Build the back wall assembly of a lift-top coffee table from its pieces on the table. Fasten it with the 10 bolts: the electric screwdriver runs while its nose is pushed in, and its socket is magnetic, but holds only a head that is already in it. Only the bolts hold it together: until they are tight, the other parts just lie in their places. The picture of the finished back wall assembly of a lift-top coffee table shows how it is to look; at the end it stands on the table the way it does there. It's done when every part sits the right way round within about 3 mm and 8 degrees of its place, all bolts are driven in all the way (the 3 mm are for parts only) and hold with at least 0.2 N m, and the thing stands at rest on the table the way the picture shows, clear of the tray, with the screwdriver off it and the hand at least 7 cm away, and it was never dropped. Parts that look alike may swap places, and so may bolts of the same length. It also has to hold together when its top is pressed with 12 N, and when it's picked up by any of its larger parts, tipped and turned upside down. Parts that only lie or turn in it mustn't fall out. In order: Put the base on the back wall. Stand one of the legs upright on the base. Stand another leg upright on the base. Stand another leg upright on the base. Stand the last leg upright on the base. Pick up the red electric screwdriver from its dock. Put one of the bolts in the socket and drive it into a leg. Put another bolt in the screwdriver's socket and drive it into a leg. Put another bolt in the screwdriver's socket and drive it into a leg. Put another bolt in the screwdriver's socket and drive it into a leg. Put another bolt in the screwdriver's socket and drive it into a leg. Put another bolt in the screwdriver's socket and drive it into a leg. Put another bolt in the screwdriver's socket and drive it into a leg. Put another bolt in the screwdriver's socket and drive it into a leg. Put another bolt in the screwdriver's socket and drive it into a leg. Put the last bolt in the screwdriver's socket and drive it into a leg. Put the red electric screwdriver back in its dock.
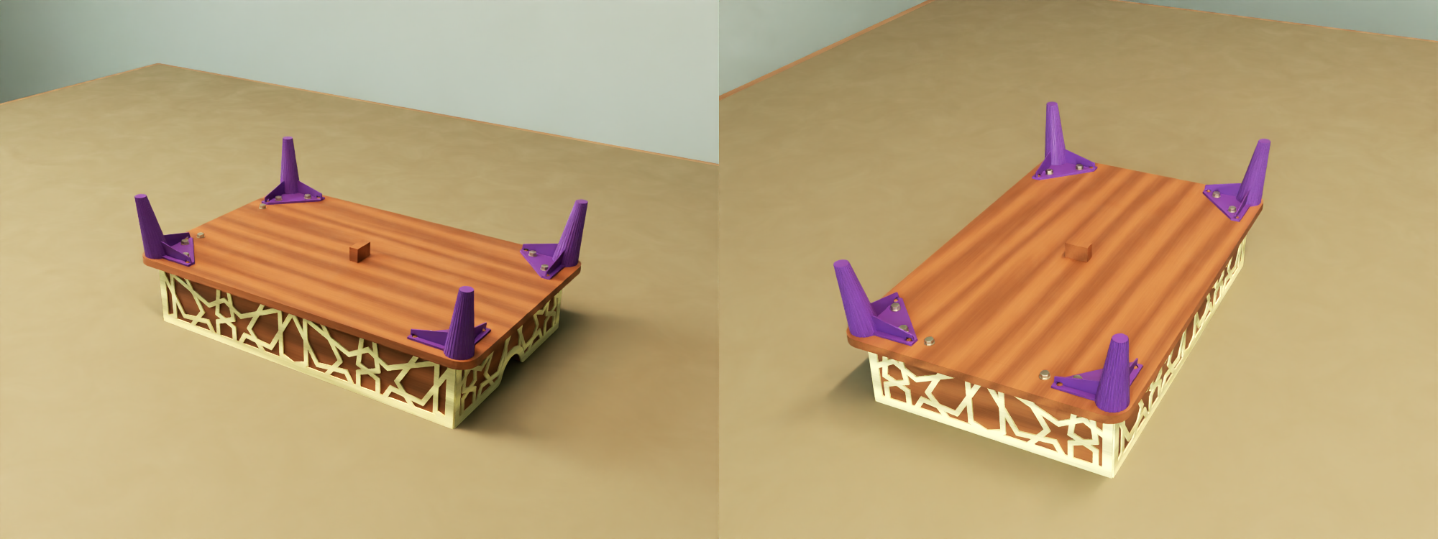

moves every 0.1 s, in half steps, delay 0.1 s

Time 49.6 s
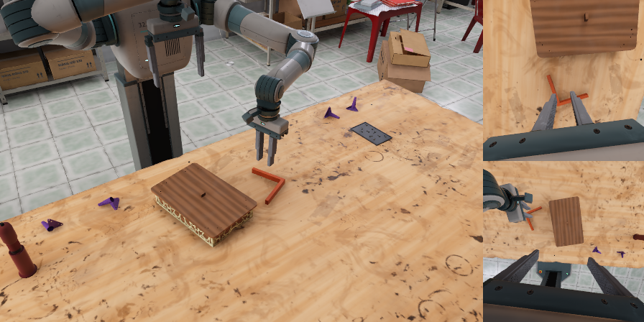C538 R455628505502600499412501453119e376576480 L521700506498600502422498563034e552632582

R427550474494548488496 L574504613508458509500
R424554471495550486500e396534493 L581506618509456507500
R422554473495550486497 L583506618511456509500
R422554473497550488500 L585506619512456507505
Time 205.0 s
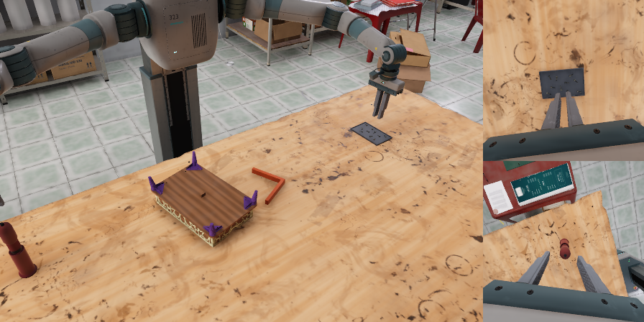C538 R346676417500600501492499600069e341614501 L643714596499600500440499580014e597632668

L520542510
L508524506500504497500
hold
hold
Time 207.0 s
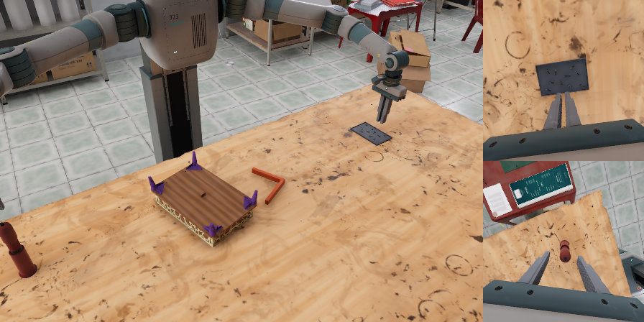C538 R345678417500600500493500600069e340616502 L647720598500600500444500583009e597635666

R515536517500502500488
R515548517
R510554513
R507556508
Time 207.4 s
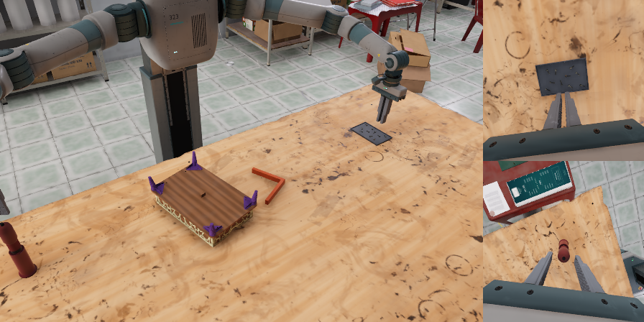C538 R347684419499600500494500600056e338618503 L647720598500600500444500583009e597635666

R504556505
R502558504
R502556504
R502556504
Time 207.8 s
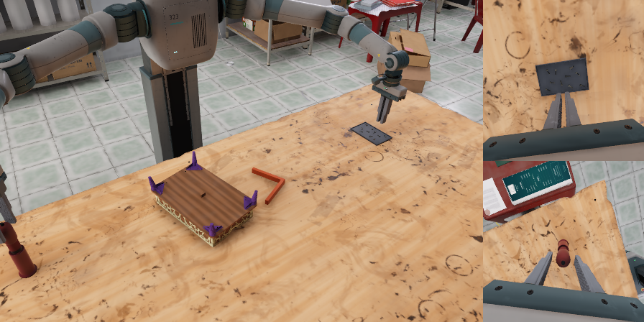C538 R348693419500600500494500600056e337621503 L647720598500600500444500583009e597635666

R500546503
hold
hold
hold
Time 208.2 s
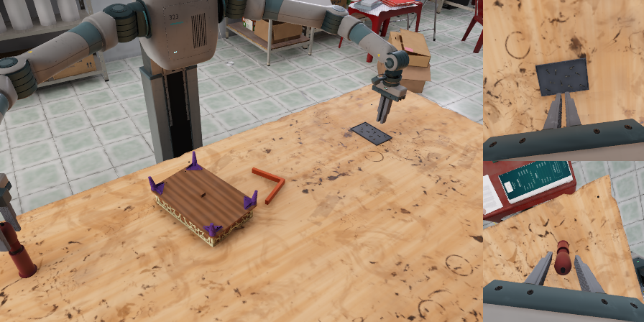C538 R348700419500600500494500600056e338624503 L647720598500600500444500583009e597635666

hold
R499498504
hold
hold
hold
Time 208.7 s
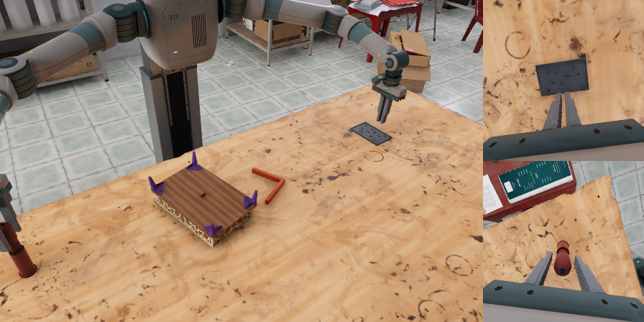C538 R348700419500600500494500600056e338624503 L647720598500600500444500583009e597635666

R500498503500500500460
R500498503500500500460
R500498503500500500461
hold
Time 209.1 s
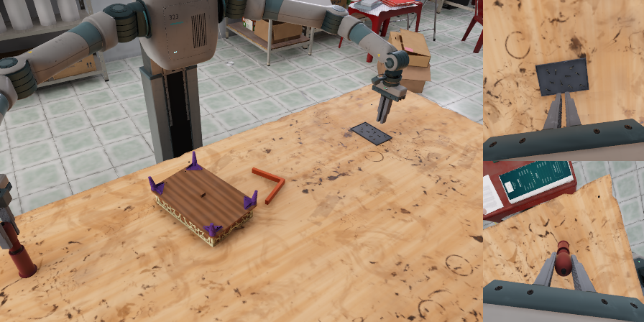C538 R348700419500600500494500600035e337624503 L647720598500600500444500583009e597635666

hold
hold
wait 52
R499490504 L499500502500498500500
R499468504 L497500500500492500500
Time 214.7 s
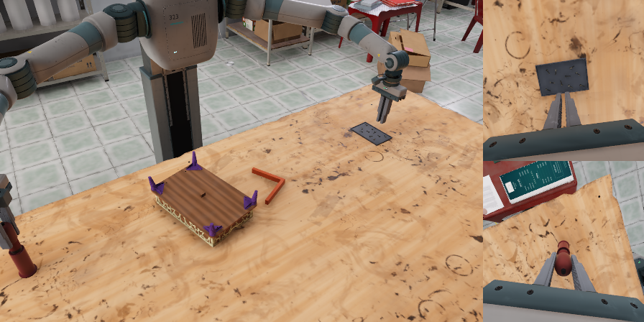C538 R348700419500600499494501600035e337624504 L647720598500600500444500583009e597635666

R499438504 L496498499500484500500e502496491
R500402503 L496498499500472500500
R500376503e508452493 L496496499500464500500
R499360502 L497498498499456502500e501500493
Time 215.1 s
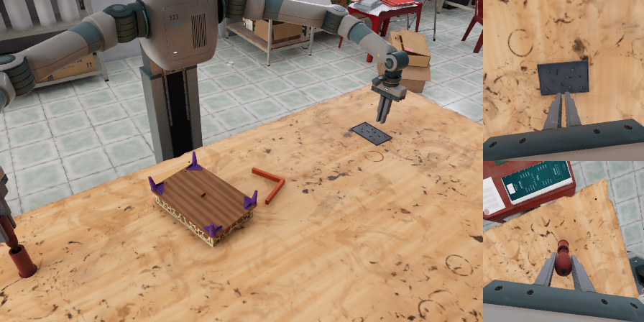C538 R348691419500600500494500600035e337622503 L646720597500600500437500577009e597635666

R504358508500498500500e508444496 L494498498499452502500
R526374522500492500500 L494500498499448502500e501508496
R555396540498484499500e480460512 L494496495500448500500
R584430558498476499500 L494498498500448500500
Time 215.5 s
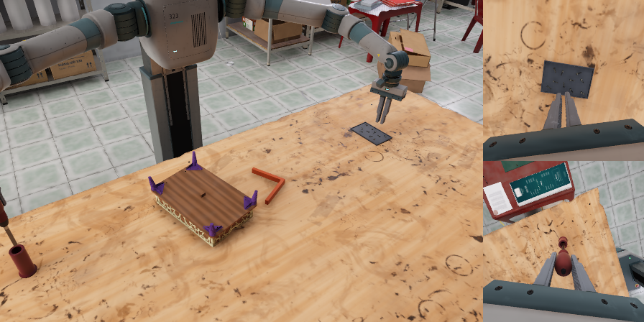C538 R350671420500600500492500600035e337615503 L645720597499600500419500559009e597634665

R604456568497468498500 L494496498500448500500
R619478575497462498500 L494496498500448500500
R624490576497460498500 L494498498500448500500
R625494577498460496500 L495498496500446500500
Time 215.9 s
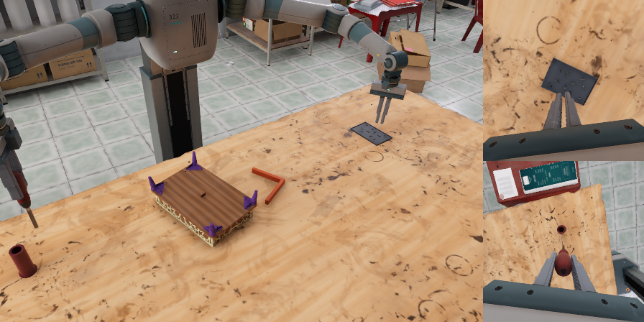C538 R365665429500600498476502597035e331612507 L645720596499600500406499535009e597634665

R625494577498460496500 L495498496500446500500
R625494577497460498500 L494496498500446500500
R625494577497460498500 L494496498500448500500
R624494578497458498500e521496486 L493498499499448502500
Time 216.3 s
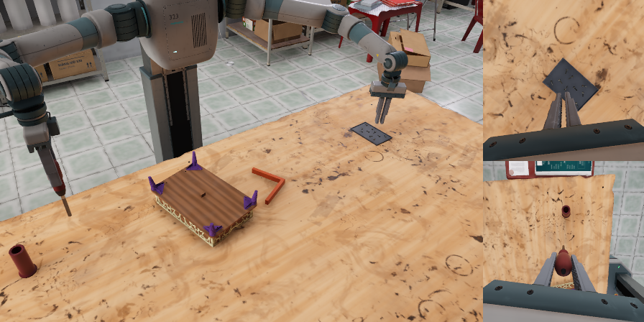C538 R383664440501600496457504590035e330613508 L644720595499600500400499508009e597634665

R624494578497458498500 L494498498499448502500
R626494580497458498500 L494498498499448502500
R627494578496460499500 L494498498500448500500
R628494579496460499500 L494496498500448500500
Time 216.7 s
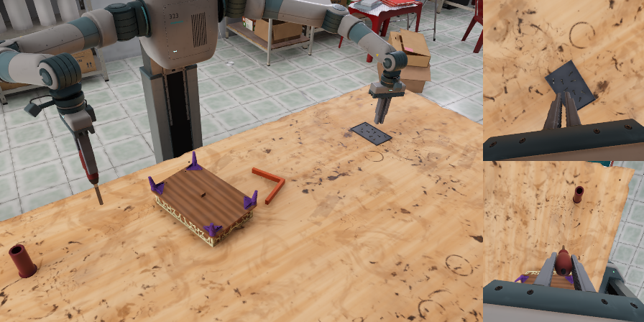C538 R402663451503600494439507579035e332612506 L643720595498600499402498480009e597634665

R626496580496460499500e557494469 L494496498500448500500
R626496580496460499500 L494496498500448500500
R624494578496460499500 L494496498500448500500
R625492577494460501500 L494494498500448500500
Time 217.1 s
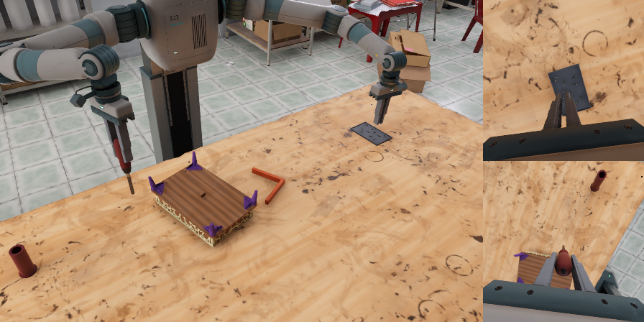C538 R421664463504600492424508564035e340612502 L642720594499600499411498454009e597635666

R625494577494460501500 L494496498500446500500
R625496577494460501500 L492496497500446500500
R624496576494460501500 L492498497500446503500e499496489
R624496576494460501500 L492496497500448503500
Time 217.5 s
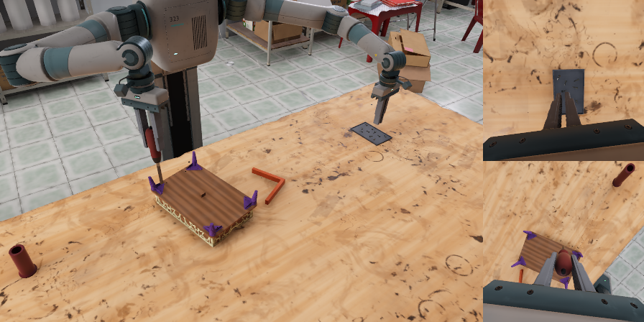C538 R441663474505599490412509546035e353611496 L642719594499600499427498431009e597636666

R622496577493460499500 L492496497500448503500
R622496577494460501500 L492496497500448500500
R621494579494460501500 L492496497500448500500
R621492579494460501500e626486484 L492496497500448500500
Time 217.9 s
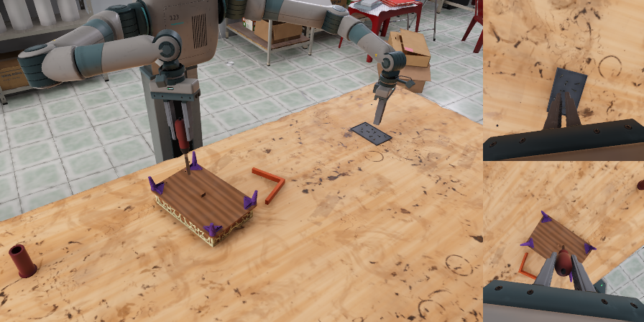C538 R460663485507599488404510527035e368609491 L641719593498600499449498414009e597635665

R622492577492460501500 L492498497500448500500
R622492577492460501500 L492498497502448501500e500504490
R624492576493460502500 L494496495502448501500
R624492576493460502500 L492498497502448501500
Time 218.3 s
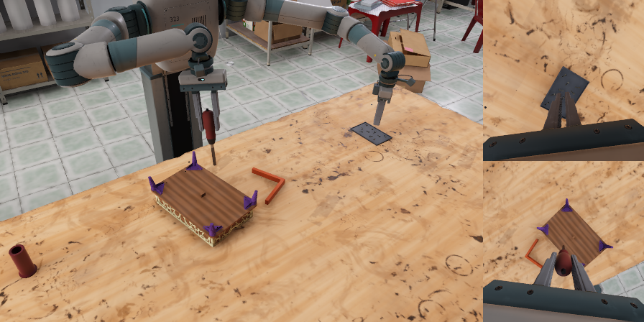C538 R479662496508599486401509506035e388607489 L640719593498600498474498403009e597636666

R624492576493460502500 L492498497500446500500
R624492576492460501500 L492498497500446500500
R622492574492460501500 L492498497500446500500
R621494576490460503500 L492500497500448503500
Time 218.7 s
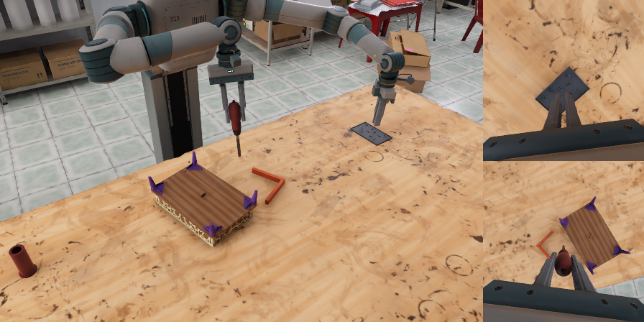C538 R498661507510598484401507485035e409605490 L639719592498600498502498400009e597636665

R619494575490460503500 L492502497500448503500
R618494579490460503500 L494502498500448503500
R616498579492462504500 L494502501502448501500
R608512573492464504500 L494502501502448501500
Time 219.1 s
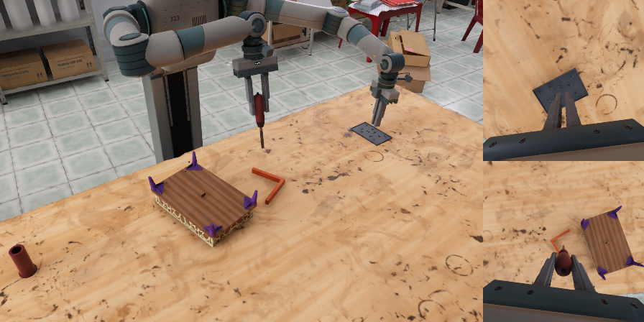C538 R516661519511598482407504464035e429604496 L639720591497600498529499404009e597636665

R592528561493468502500 L496502499502448501500
R564544542494472501500 L496502499500450500500
R536550525494478501500 L497502498500454500500
R514538511 L496502499500460500500
